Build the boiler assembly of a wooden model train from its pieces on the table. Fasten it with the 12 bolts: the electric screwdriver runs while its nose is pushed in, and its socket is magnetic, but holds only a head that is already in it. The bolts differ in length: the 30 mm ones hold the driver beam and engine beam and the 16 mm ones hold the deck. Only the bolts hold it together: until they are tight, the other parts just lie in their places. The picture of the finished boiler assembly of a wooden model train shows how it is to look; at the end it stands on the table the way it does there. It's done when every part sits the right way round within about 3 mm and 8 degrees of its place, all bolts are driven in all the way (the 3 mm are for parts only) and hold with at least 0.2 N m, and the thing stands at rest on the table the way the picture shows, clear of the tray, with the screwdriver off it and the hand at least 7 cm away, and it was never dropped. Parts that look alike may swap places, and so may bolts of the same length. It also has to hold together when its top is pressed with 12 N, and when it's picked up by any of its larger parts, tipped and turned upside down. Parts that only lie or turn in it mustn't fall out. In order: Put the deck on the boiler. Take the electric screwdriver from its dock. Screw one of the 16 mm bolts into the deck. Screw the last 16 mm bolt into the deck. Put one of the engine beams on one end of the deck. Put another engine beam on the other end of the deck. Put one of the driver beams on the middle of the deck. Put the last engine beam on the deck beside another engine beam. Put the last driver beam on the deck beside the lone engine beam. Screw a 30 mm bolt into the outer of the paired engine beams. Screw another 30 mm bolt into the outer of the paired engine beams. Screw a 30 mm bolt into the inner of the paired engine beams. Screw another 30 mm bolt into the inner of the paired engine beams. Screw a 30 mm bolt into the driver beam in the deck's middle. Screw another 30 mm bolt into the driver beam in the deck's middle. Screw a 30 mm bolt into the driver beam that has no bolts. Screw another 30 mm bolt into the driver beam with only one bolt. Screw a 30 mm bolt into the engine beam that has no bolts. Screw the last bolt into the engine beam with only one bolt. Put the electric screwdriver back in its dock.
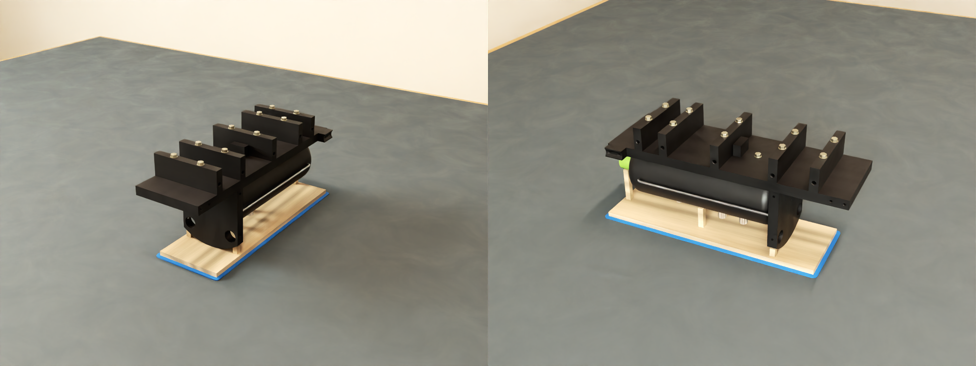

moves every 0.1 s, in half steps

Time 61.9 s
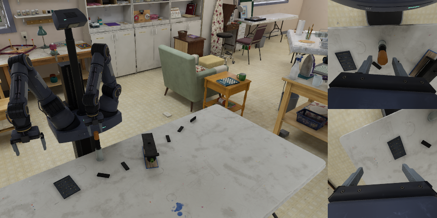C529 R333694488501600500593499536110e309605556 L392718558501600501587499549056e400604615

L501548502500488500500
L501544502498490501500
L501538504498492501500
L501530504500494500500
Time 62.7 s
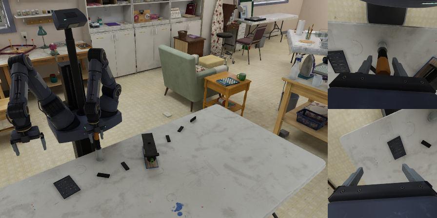C529 R333694488501600500593499536110e309605556 L392729558501600501583499556056e396609605

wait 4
L501500504500500500460
L501500502500500500460
L501500502500500500460
L499498502500500500460
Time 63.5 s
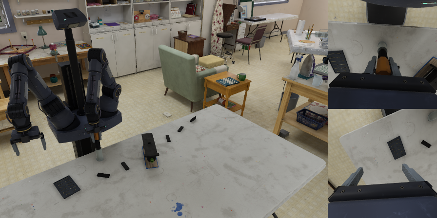C529 R333694488501600500593499536110e309605556 L392730558501600501583499556028e396609605

L499498504500500500467
hold
hold
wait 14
R503502503500496500495 L501494502
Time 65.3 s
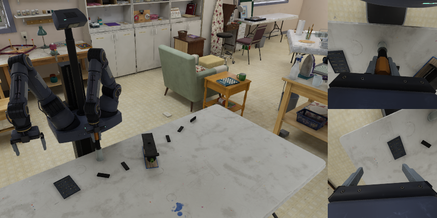C529 R333694488501600500593499536110e309604557 L392730558501600501583499556028e396609605

R508510506500490500500 L499488502
R515524510500476500480 L499476504
R522538512500462500500 L501462504
R530550517498452501481 L501450502e504484534
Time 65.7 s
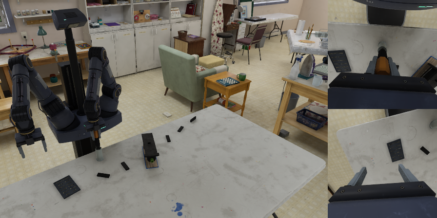C529 R336700489501600501586499552090e311605554 L392725558501600501583499556028e397607609

R535556519498444501500 L501444502
R537560521500438500476 L501440502
R539560520499438498500 L502440501
R538564523499438498476 L509440495500502500500
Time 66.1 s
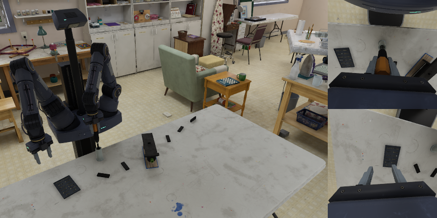C529 R344713493501600501554499584052e315607549 L392712558501600501583499556028e399603617

R538564523498438501500 L522446490498504501500
R538566523498436501479 L541454476498508501500
R540564522500436500500 L560460464500512500500
R540564522500438500490 L574466454500514500500
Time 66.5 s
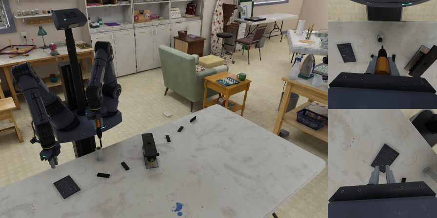C529 R352728498500600501509499600017e321612540 L401702553500600501586499551028e404602619

R537562521499438498500 L582470452500516500500
R535562521499438498500 L587472448500516500500
R537562519498440501500 L585472449500516500500
R536560517498442501500 L585474449499518498500
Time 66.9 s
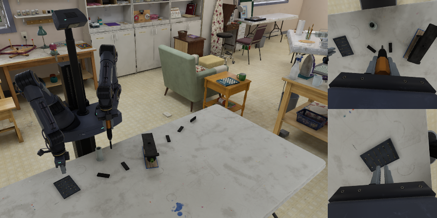C529 R360743502500600500462500593010e328619531 L420696541500600501592500540028e412606612

R533554515500448500500 L586474451498518499500e525524457
R527540513500458500500 L586472451498516501500
R515524510499472498500 L586470453500516500500
R509514508499484498500 L585472455499516498500
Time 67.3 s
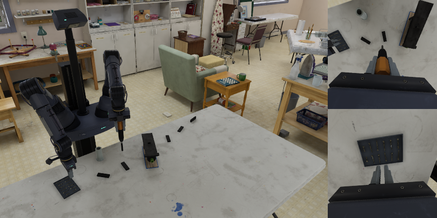C529 R366752504500600501435500576010e333625525 L439691530500600501596500527028e419612603

L575474456498514499500
L558478463498510501500
L539484476500506500500
L521490488499504498500
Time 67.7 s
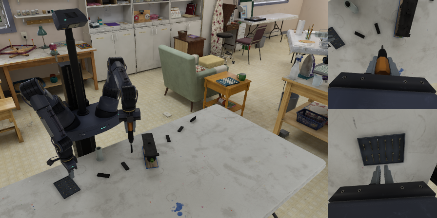C529 R366753504500600500433500574010e333626525 L452687521500600501598500520028e425619595

hold
hold
hold
hold
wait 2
